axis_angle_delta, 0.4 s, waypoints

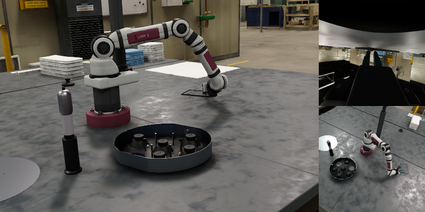R 31 537 20, -76 52 -38, -57 -82 0, 10. Camera 1169 -741 435, -73 63 -27, 66 75 -5

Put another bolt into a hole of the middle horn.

position: 0.0 0.0 -0.4; rotation: -0.38 -0.07 -0.92 0.1
